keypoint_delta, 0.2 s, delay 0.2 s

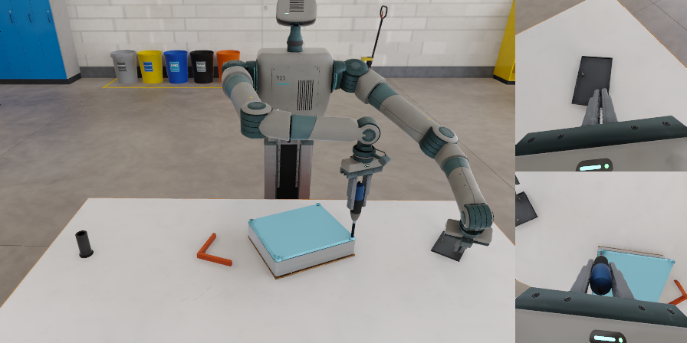R 323 681 1085, -1 100 0, -92 -1 -38, 37. L 696 858 1074, 22 84 50, 91 1 -41, 6. Base. Camera 896, 0 46 89, 100 1 0

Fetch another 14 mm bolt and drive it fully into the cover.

R500494500467499487535500515 L502509506505501498496501502 B500500500
